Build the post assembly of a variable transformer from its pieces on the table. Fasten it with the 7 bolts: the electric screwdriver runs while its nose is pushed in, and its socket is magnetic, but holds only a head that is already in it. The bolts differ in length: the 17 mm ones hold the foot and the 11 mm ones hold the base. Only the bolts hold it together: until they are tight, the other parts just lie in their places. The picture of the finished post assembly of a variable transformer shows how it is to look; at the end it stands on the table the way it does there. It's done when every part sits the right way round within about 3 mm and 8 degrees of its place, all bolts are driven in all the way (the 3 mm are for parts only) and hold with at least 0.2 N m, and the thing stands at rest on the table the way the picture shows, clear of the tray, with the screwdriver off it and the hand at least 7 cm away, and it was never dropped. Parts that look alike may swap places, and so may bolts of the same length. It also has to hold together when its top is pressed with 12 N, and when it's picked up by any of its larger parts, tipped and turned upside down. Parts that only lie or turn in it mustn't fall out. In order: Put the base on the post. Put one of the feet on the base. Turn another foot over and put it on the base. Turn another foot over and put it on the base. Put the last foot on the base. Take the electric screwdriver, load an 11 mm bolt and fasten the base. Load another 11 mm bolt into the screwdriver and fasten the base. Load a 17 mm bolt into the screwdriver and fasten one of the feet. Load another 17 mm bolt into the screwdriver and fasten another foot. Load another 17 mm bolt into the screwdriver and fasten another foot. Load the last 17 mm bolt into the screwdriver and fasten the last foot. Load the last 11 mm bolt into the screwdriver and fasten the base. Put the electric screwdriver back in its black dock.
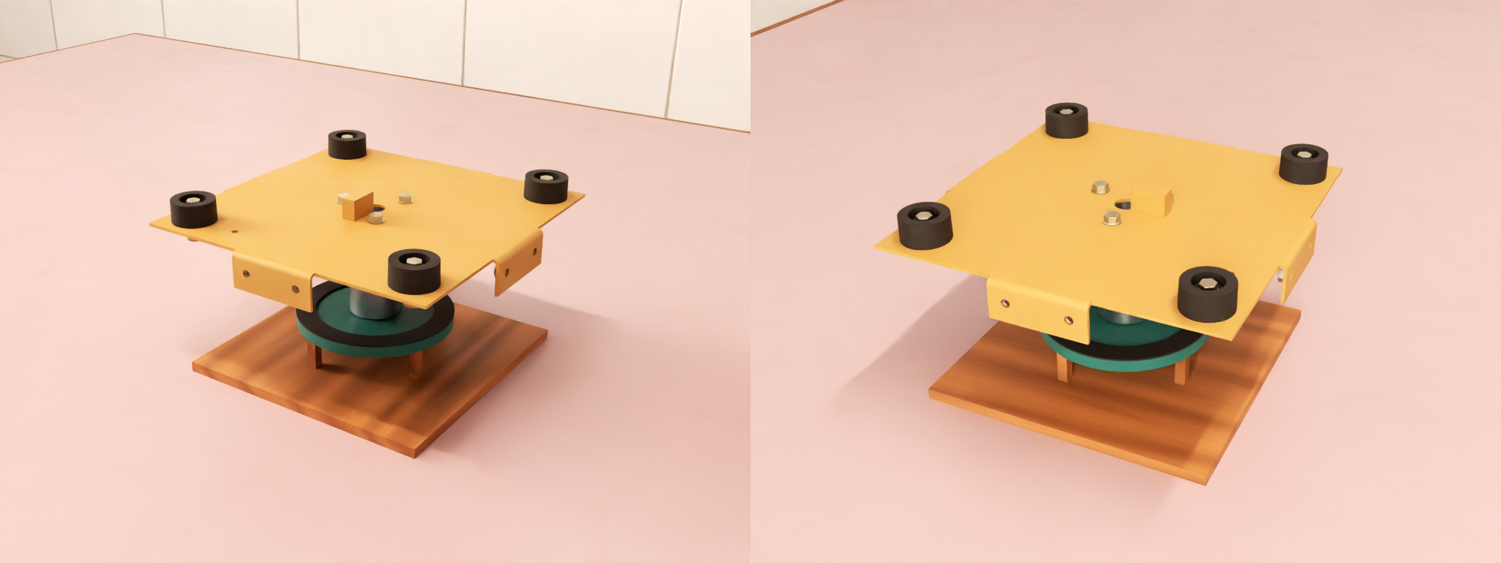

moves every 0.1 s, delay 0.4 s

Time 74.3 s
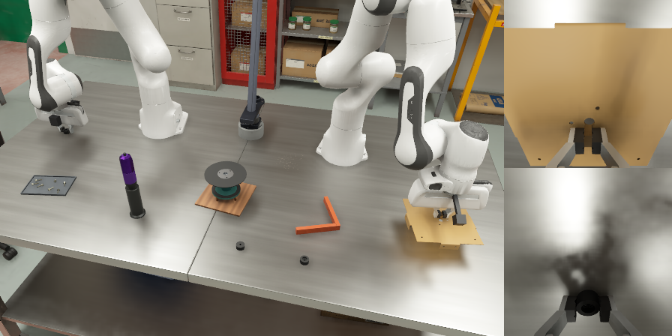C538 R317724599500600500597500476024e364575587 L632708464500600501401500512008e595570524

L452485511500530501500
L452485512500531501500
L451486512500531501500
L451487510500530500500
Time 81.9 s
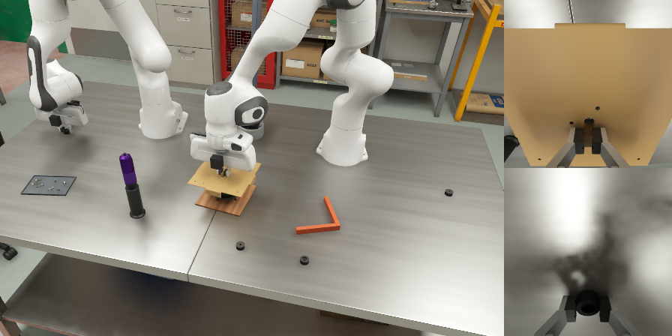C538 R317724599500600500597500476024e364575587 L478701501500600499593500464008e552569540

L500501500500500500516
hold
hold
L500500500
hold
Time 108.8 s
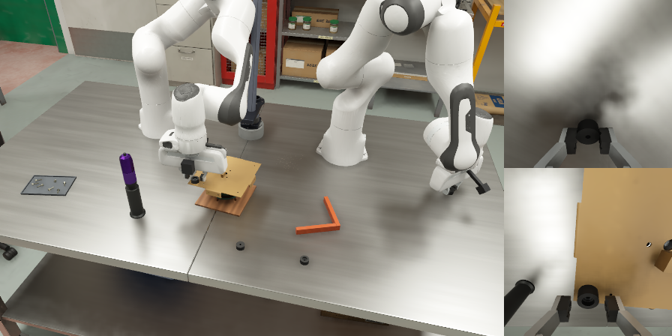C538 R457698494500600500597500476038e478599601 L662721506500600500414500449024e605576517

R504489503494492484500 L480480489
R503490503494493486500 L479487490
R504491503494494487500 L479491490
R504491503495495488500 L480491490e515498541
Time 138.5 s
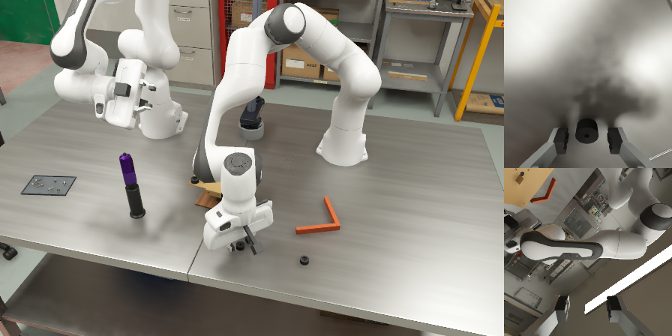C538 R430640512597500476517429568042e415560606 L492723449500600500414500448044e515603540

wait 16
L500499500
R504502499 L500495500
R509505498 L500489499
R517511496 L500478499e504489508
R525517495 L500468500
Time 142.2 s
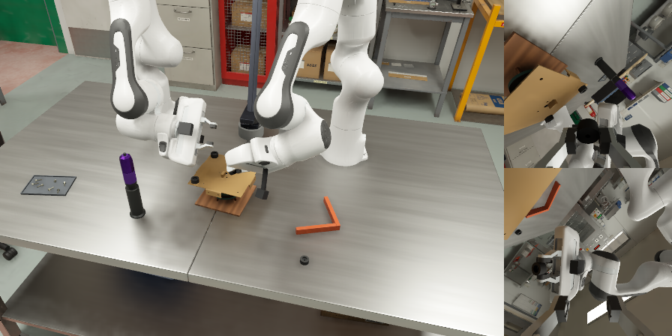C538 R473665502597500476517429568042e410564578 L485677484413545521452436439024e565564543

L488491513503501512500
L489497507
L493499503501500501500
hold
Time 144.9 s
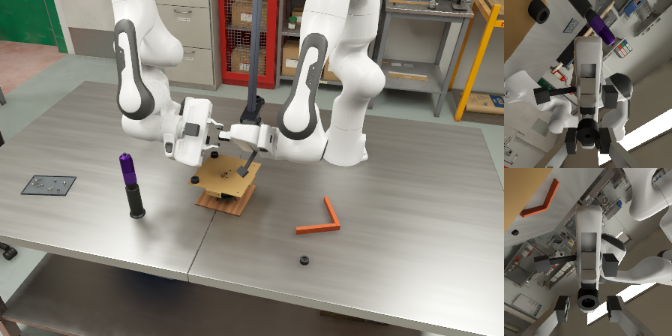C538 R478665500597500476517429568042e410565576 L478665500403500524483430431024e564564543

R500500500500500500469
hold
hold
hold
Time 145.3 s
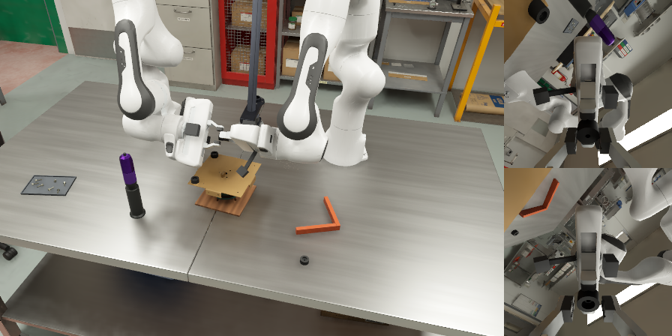C538 R478665500597500476517429568025e410565576 L478665500403500524483430431024e564564543

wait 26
L500500500500500500521
hold
hold
hold
R498500501 L503500500
R493500502 L507500498
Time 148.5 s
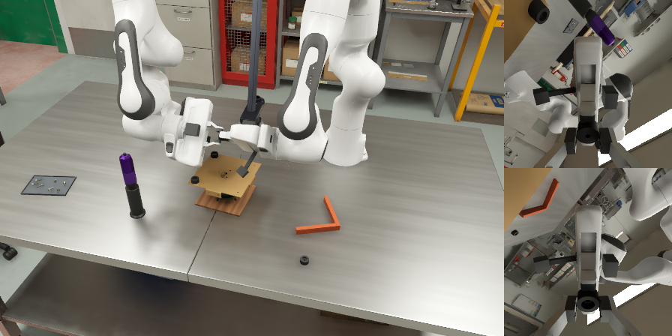C538 R478665500597500476517429568024e410565577 L478665500403500524483430431039e564564543

R487501502501500502500 L515500495499500499500
R483503502502500506500 L525501491499500496500
R486507499503500513500 L532501487498501490500
R497512494505500521500 L536502482496501481500
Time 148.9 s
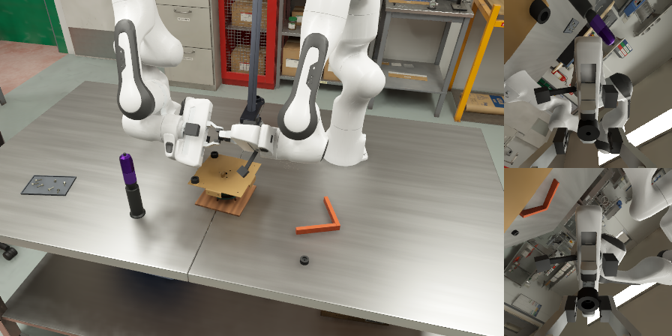C538 R477665501597500476517429568024e410565577 L479665500403500524483430431045e564564543

R508516489507500527500 L538503479493500474500e557494514
R514517486507500530500 L539503477492500471500
R516517485507500531500 L537503477492500470500
R517517485507500530500 L536503477492500470500
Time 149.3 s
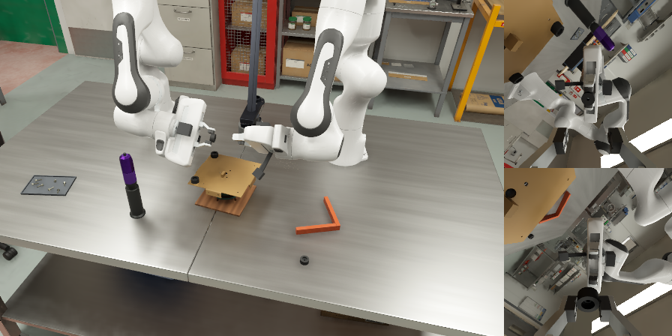C538 R472668500595519476530430565024e412563583 L492665495404516525471431434045e577562545

R516516486507500529500 L534502478492500471500
R514514487506501527500 L532501480492499473500
R513512488504501524500 L530501482493499475500
R513512488504500522500e511508484 L528501483494500477500
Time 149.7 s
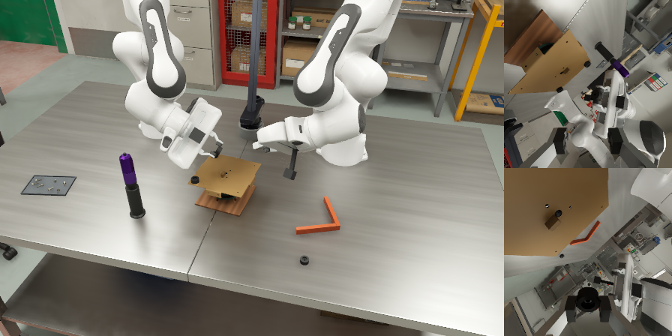C538 R477676494578560482558442558024e416563582 L509667485420556521443442441045e595561552

R514513488504500521500 L528502484494500478500
R515515489504500521500e520510486 L529502484494500478500
R514517490505499523500 L531502482493500476500
R512517490505499525500e528514486 L534502479493500473500
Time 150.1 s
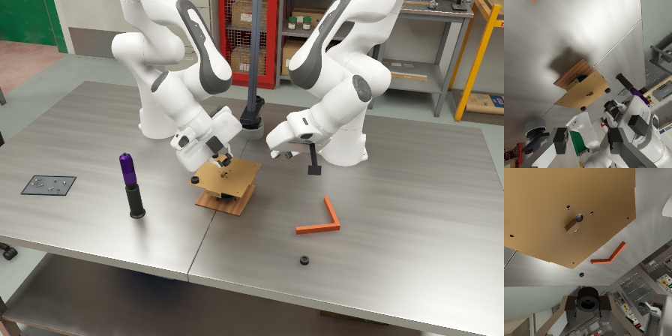C538 R483681489551585489576462553024e420567574 L522667477446583514426461446045e597561557

R508518491505500524500 L537501478493500474500
R506517493504500520500 L539501478494500477500
R503516496502500512500 L537500479496500486500
R502512499 L533500480
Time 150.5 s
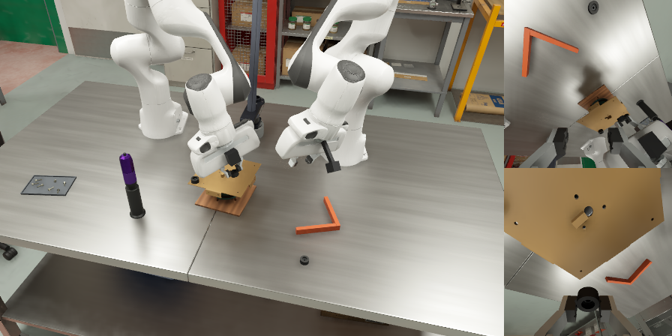C538 R488687484524597495584482551024e426570569 L534668471474596507417481448045e594560560

R500507500 L525500484
R500503500500500500500 L515500490500500499500
L506500496
L502500499
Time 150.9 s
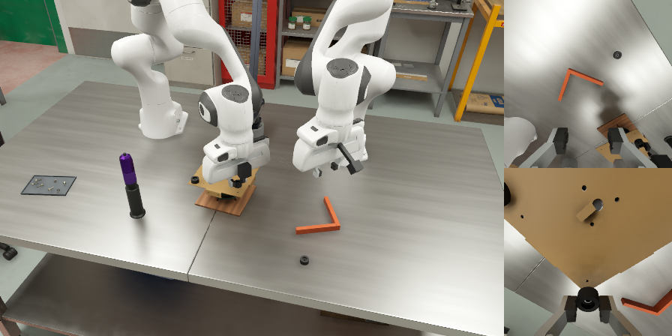C538 R490694482500600500586500551024e435576563 L550668461499600500414500449045e590560559

hold
hold
hold
hold
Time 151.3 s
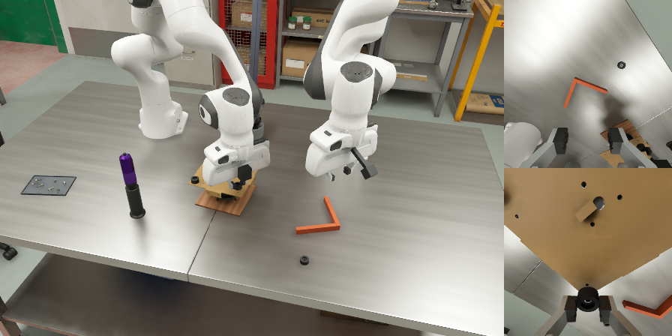C538 R490696482500600500586500551024e436577562 L556668458500600500414500449045e589560557

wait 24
R500501500
R500503500
R499504500
R499505499
R500505499
R500505499
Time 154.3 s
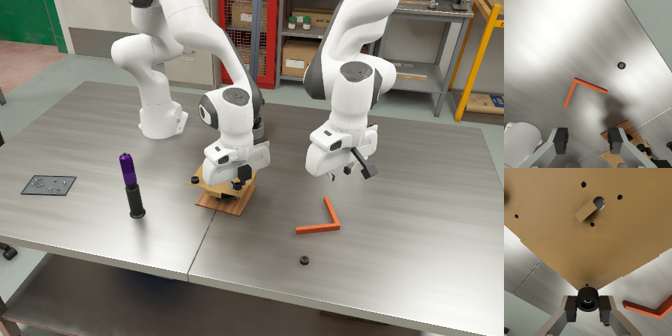C538 R490696482500600500586500551024e436577562 L556668458500600500414500449045e589560557

R500503499
R500502499
R500501500
R500501500
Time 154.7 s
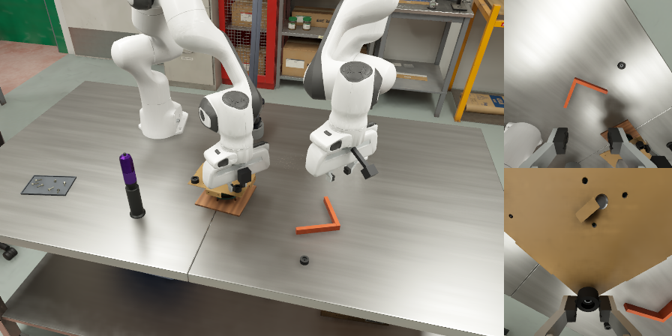C538 R490698482500600500586500551024e437578561 L556668458500600500414500449045e589560557

R500502500
hold
R500502501
hold
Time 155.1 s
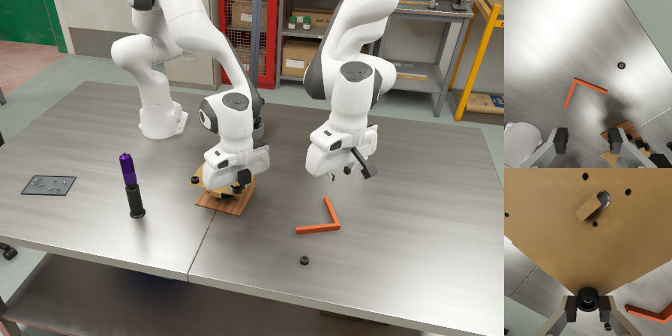C538 R489699481500600500586500551024e437579561 L556668458500600500414500449045e589560557

R501501500
R501500500500500500515
R500500500
hold
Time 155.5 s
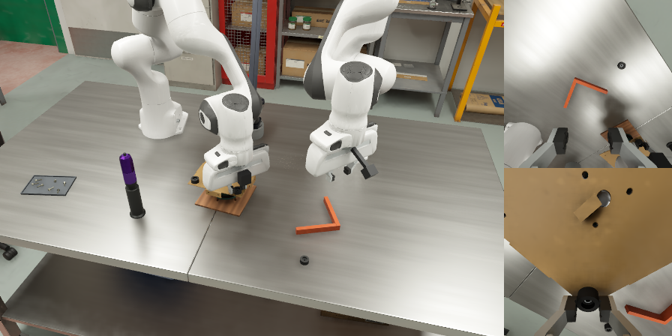C538 R489700482500600500586500551024e437579561 L556668458500600500414500449045e589560557

hold
hold
hold
hold
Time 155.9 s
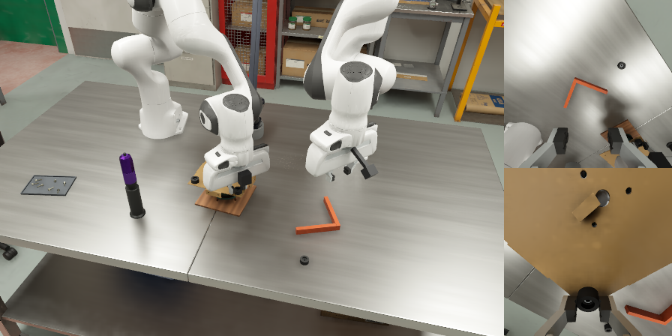C538 R490700481500600500586500551037e437579560 L556668458500600500414500449045e589560557

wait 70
R500499500 L499501499
R500494500 L497506497
R499487502500499500500 L494513494
R493479505500495500500 L489523489
R484476510500491500471 L485531485
R470482516500486500500 L483539482
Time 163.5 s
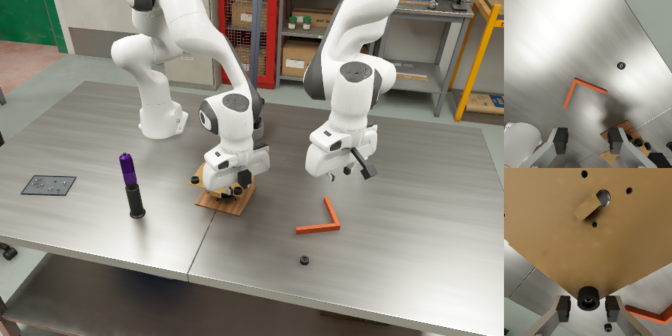C538 R490699481500600500586500551039e437579560 L555668457500600500414500449045e589560557

R459490522500481500500 L481542479
R454494525500478500500 L480544478
R455494526500477500500 L480543477
R455494527501478501500 L481543478
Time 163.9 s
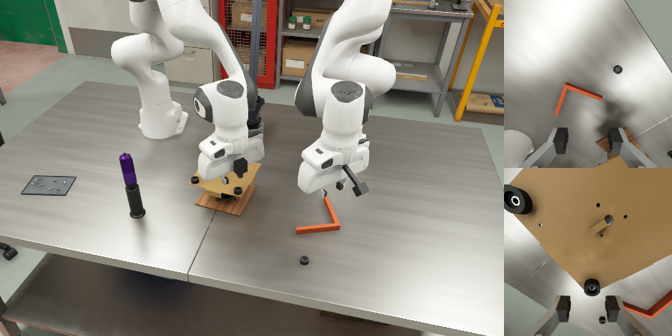C538 R483690486500600499579500562028e431572568 L549681451500600501414501449045e578562542

R456493527501478501500 L482543479e469528466
R456493527501477501500 L485540484
R454494527501477501500 L489535489
R453496525501477501500 L494525493
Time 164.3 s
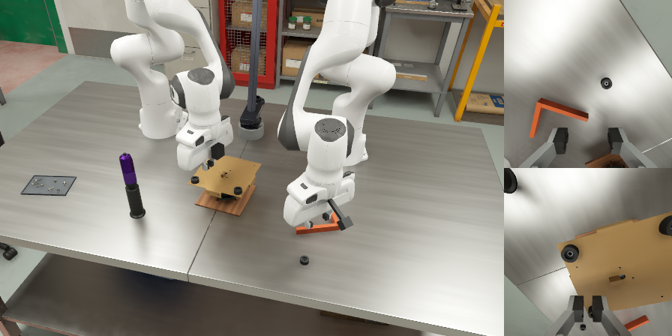C538 R465688495501600499557500582009e423566577 L542698443500600501414501449045e566569529

R453498522500477500500 L498516497
R452500521500477500500 L500506499
R451501520501477501500
R450503518501476501500
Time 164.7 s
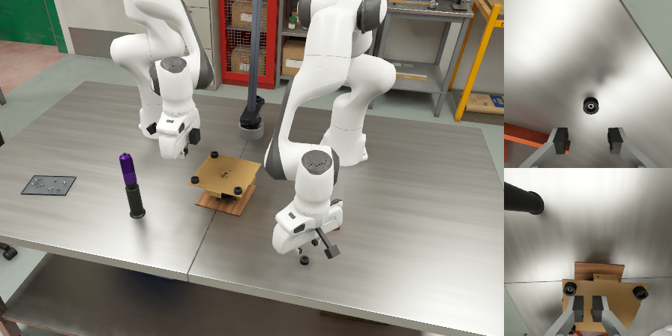C538 R443685508500600500520500598009e413560595 L536715436501600501414501449045e554581514

R448504516501476501500 L500500500
R449506514500477501500
R450508512500477500500
R449510509501477500500
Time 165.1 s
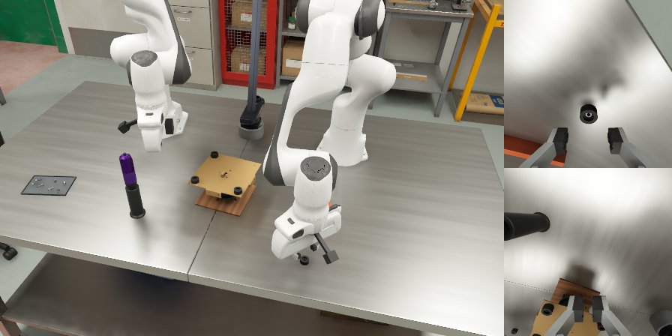C538 R422685517500600500484501599009e406560606 L536717436500600500414500449045e554582513

R448511507500477501500
R448514505500478501500
R448516504500478501500
R449517501500478501500
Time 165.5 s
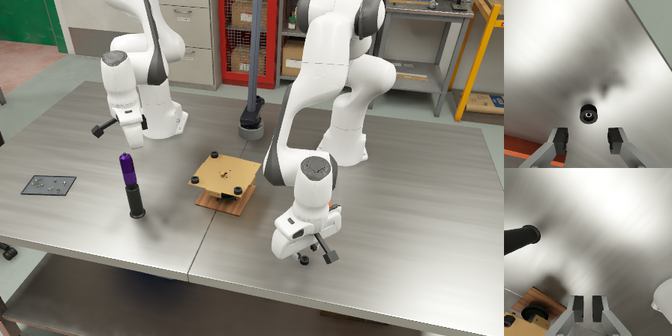C538 R403688522501600500453501588009e402560610 L536717436500600500414500449045e554582513

R450518500500479501500
R453517499500480502500
R456516499500481502500
R465512499500485502500
